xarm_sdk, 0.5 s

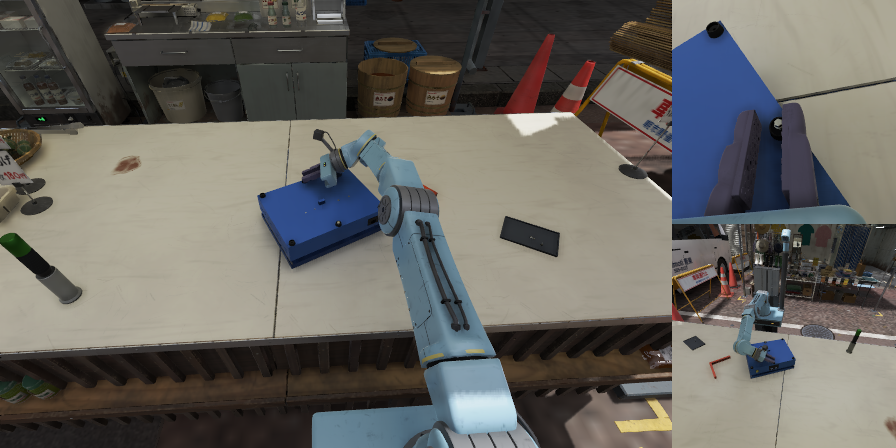R 786 223 111, 0 91 -42, 100 -1 0, 17. Base. Camera 20 180 688, 69 -4 -72, -6 -100 0
arm.set_servo_cartesian([785.7, 223.0, 111.0, -179.6, -65.4, 89.3])
arm.set_gripper_position(195)
base.move(0.0, 0.0, 0.0)

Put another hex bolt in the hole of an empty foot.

arm.set_servo_cartesian([769.4, 162.1, 127.4, -179.5, -61.0, 86.5])
arm.set_gripper_position(309)
base.move(0.0, 0.1, 0.0)
